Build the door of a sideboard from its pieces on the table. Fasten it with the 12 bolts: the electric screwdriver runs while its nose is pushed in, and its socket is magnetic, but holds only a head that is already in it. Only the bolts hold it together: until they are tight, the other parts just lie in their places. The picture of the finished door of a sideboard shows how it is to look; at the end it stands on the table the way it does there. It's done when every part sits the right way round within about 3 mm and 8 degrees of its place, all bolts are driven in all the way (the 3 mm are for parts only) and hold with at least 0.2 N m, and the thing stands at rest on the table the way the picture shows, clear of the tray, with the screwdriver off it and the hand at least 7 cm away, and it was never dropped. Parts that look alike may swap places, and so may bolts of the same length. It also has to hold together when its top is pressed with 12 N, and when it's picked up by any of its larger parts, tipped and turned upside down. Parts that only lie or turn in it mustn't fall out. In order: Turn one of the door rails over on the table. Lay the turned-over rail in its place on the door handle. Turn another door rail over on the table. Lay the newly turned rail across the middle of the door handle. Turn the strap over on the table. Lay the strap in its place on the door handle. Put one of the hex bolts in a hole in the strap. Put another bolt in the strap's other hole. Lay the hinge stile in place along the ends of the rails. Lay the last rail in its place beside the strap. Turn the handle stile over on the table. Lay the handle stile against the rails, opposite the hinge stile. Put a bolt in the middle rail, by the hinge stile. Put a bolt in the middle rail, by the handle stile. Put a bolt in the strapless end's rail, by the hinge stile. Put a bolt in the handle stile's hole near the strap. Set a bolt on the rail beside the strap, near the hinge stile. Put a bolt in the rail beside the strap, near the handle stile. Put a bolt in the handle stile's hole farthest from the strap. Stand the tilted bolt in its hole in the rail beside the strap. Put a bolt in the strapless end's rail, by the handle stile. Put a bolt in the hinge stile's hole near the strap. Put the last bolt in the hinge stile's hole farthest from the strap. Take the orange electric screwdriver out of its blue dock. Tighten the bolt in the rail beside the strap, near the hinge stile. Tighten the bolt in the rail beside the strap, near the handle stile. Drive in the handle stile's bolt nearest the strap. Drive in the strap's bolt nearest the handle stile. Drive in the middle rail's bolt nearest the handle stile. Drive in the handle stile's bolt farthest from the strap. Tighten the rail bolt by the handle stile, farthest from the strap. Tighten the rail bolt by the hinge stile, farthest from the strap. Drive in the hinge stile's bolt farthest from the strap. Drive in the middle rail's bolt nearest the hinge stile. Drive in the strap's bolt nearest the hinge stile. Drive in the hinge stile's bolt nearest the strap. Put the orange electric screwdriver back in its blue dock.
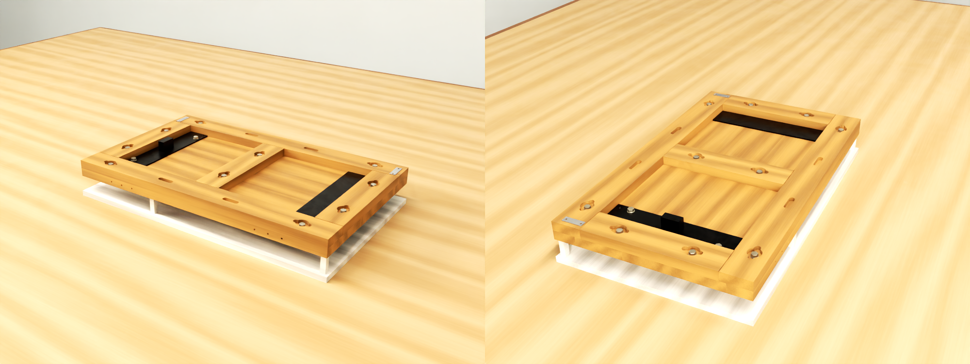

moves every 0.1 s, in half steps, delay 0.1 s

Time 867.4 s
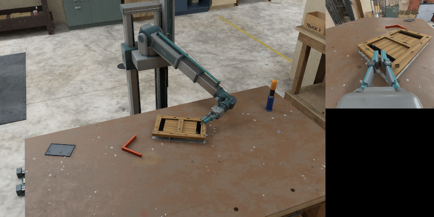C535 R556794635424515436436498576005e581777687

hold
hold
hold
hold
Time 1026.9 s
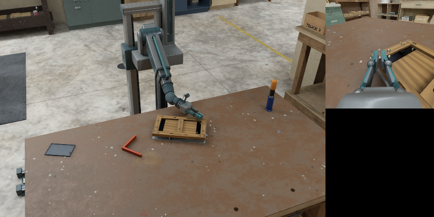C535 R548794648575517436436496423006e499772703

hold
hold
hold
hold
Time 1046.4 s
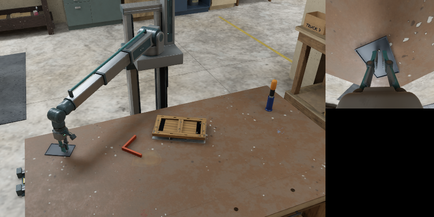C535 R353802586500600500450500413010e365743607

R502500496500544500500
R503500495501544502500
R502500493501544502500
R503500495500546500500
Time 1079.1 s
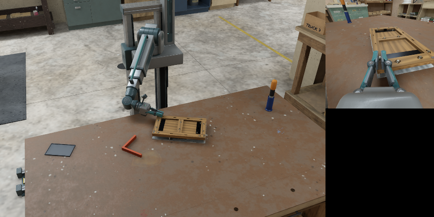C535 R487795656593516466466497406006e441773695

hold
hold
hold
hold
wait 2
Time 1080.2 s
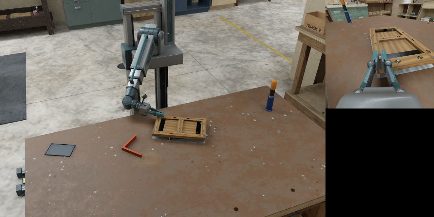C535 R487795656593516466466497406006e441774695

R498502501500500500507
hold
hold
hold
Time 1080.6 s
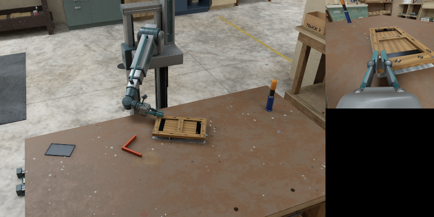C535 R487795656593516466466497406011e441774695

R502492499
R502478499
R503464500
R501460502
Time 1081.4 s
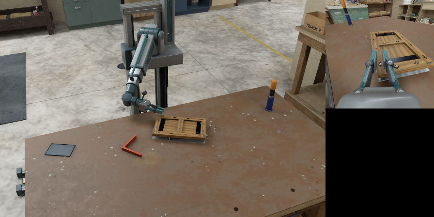C535 R487788656593516466466497406013e441767696

hold
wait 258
R501500502500500500540
R521494503501498504540
R545488506501496510540
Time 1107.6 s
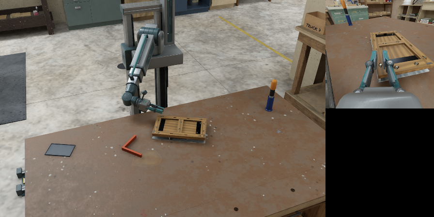C535 R488788656593517466467497406013e442767696

R577478513500494518540
R598472519499492524533
R613466525499490527500
R621464525501488528500
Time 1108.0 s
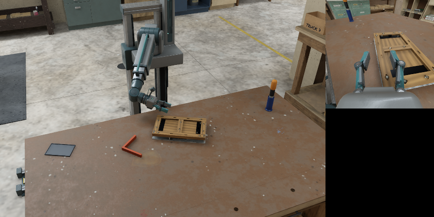C535 R500784658592526470470494405059e450761697

R627466523501488528500
R632470522501490528500
R629472519501490528500
R628470517501490528500
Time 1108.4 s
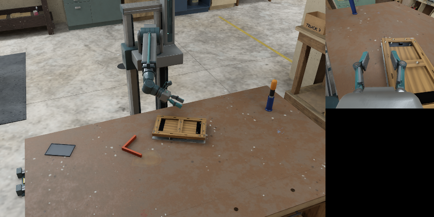C535 R524778663587543476479489403057e474746699

R625468517501488528500
R626468516499488527500
R625466520499488527500
R623466521501490528500
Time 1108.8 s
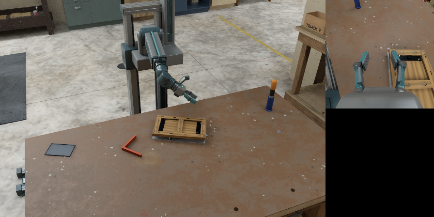C535 R543773665581556481487487402057e489738699

R623464521501490528500
R625466517501490528500
R626466516501488526500
R628468517502488527500
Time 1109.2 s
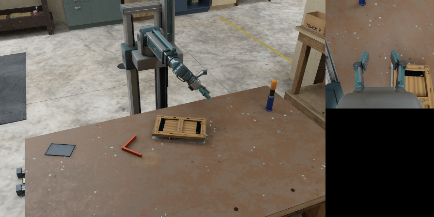C535 R564767669571569486495485401057e510728699

R627466520501488528500
R627464523501488528500
R624462523499488527500
R622462523502488527500
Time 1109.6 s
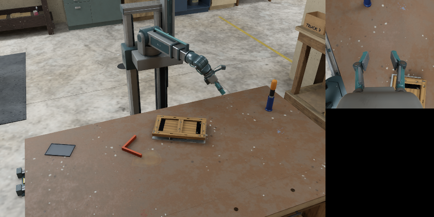C535 R585762672559580491504485401057e534718697

R622462520501488528500
R623462519501490528500
R626462516501490528500
R629464513501490528500
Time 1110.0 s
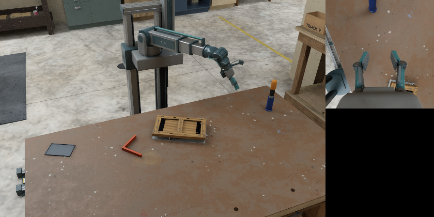C535 R606755676545589494513487402057e560708696

R631466512501488528500
R631468515502488527500
R631466518502488527500
R627464520501488528500
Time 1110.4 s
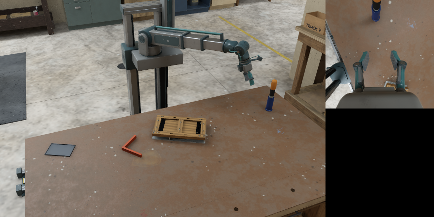C535 R628749678530595497521490403057e588700695

R627464520501488528500
R626464519501488528500
R622466517502490527500
R615468518501490526500
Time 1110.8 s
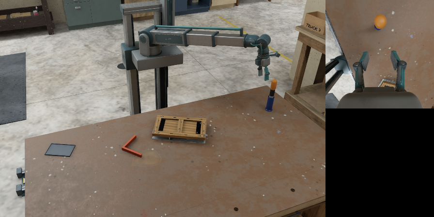C535 R650743681514599499529495404057e618692695

R595472516500492521500
R574476513499492517500
R543484508501496510500
R522492505
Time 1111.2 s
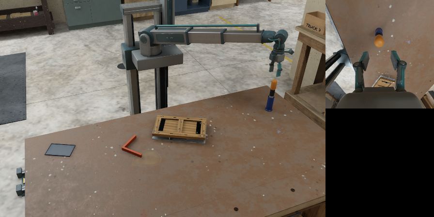C535 R666738684501600499534499406057e642686696

R506498500501500502500
hold
hold
hold
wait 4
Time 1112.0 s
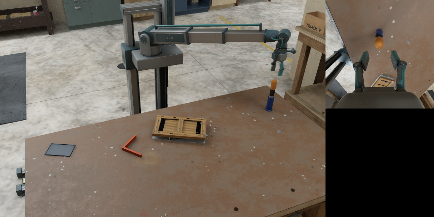C535 R667738684500600500534500406057e646686696

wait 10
R498508501
R498526501
R498548501
R500566503
R500578503
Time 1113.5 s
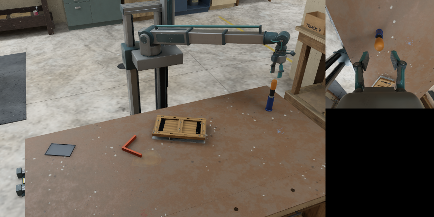C535 R667743684500600500534500406057e645689696

R500582503
R500580503
R501568502
R500554500
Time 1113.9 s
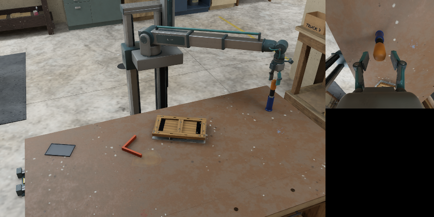C535 R667758685500600500534500406057e645703696

R500540500
R499528498
hold
hold
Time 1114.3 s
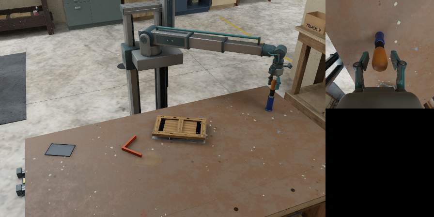C535 R667763685500600500534500406057e645708696

hold
R500500500500500500460
R500500500500500500460
R500500500500500500460
hold
R500500500500500500460
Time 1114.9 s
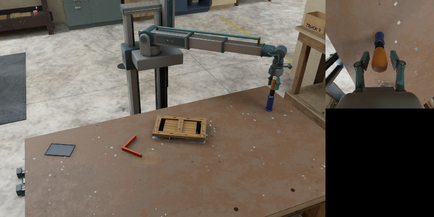C535 R667763685500600500534500406049e645708696

R500500500500500500465
hold
hold
hold
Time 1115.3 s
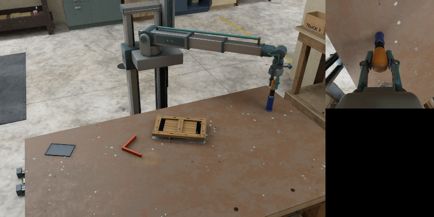C535 R667763685500600500534500406034e645708696

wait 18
R500488500
R500466500
R500438500
R497412503
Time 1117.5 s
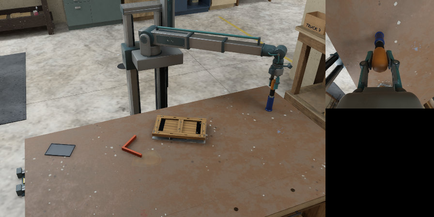C535 R667762685500600500534500406034e645707696

R498402504
R498398504
R496402501
R489408499
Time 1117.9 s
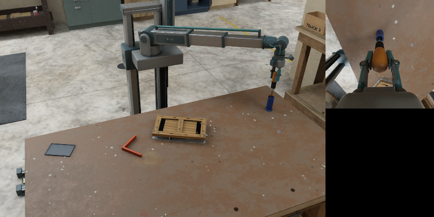C535 R667747685500600500534500406034e645694697

R468426487
R434458472
R403486457
R384502447
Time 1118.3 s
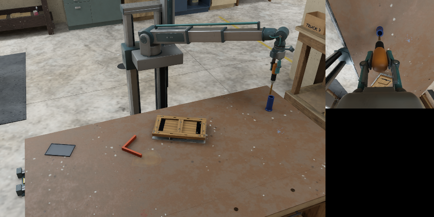C535 R662734683500600499534499406034e641682695

R378506443
R377506445
R376508443
R376508443
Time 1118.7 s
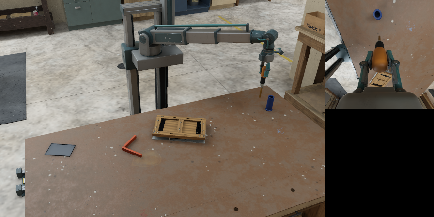C535 R642735674500600500534500406034e622683688

R374510442
R374510444
R372510446
R375510446
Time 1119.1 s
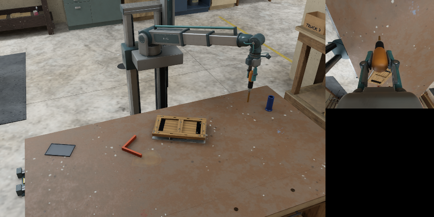C535 R621737664500600500534500406034e602685680

R377510445
R378510443
R376510443
R373512443
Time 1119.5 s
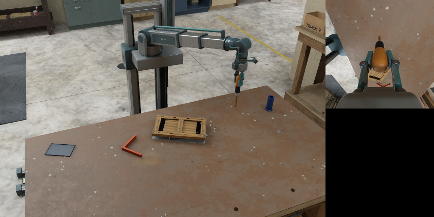C535 R600739655500600500534500406034e583687672

R371512444
R372512446
R374510444
R374512444
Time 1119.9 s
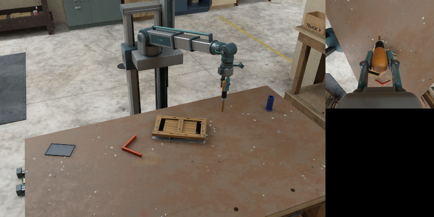C535 R576741644500600500534500406034e559690662

R378516446
R392522453
R416528463
R449538477
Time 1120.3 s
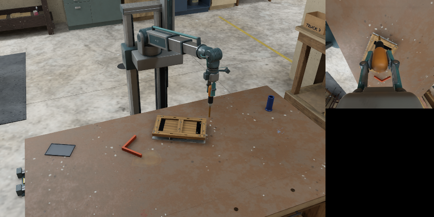C535 R556745635500600500534500406034e543693655

R475538489
R492526499
hold
hold
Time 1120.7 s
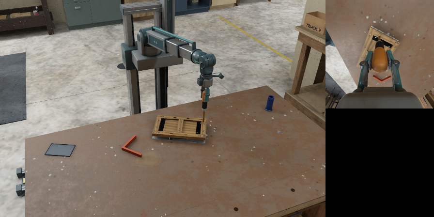C535 R552750633500600500534500406034e540697654

hold
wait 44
R503502500
R506506500
R506510500
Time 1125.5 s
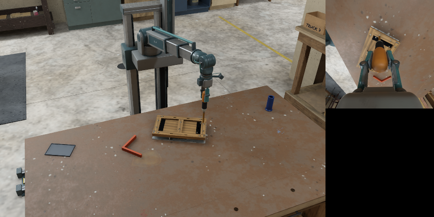C535 R552751633500600500534500406034e540698655

R503510500
R500508500
R500508500
R501508502
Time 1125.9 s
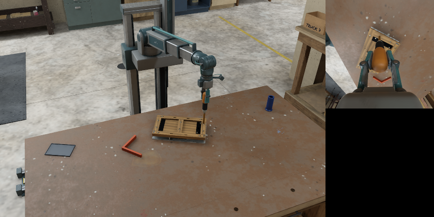C535 R552753633500600500534500406034e541699655

R501508502
R498508501
R498510501500500500500
R497512500
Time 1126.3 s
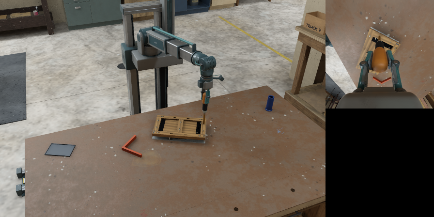C535 R552754633500600499534499406034e541700655

R497512500
hold
R499510498
R499510498
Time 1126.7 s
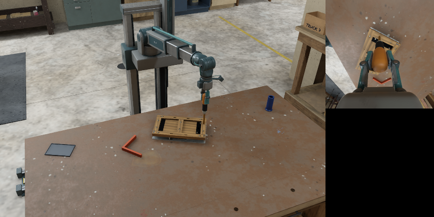C535 R552755633501600499534499406034e540701655

hold
R502510499
hold
hold
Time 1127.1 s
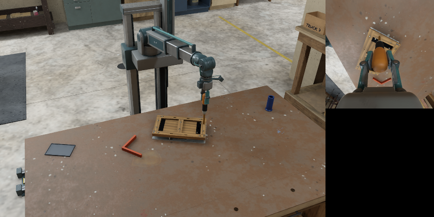C535 R552755633501600499534499406034e540701655

hold
hold
R502510499
hold
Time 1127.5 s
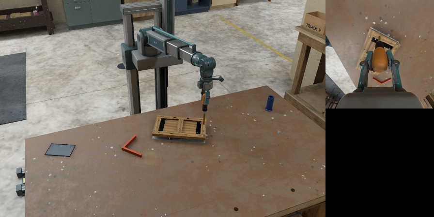C535 R552755633500600499534499406034e541701655

R500510497
R499510498
hold
hold
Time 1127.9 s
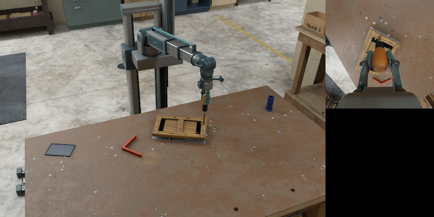C535 R552755633500600500534499406034e541701654

R500508500
hold
R500510500
hold
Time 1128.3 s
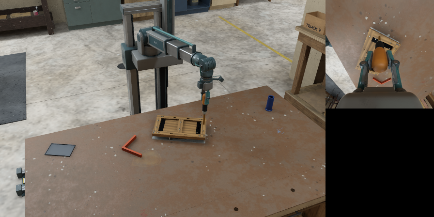C535 R552755633500600499534499406034e541701655

hold
hold
hold
R499510498
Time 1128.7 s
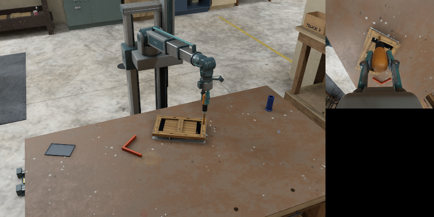C535 R552755633500600499534499406034e541702655

hold
hold
hold
hold
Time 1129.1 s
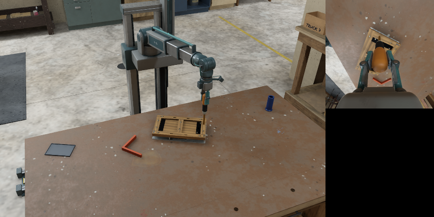C535 R552755633501600499534499406034e540702655

hold
hold
hold
hold
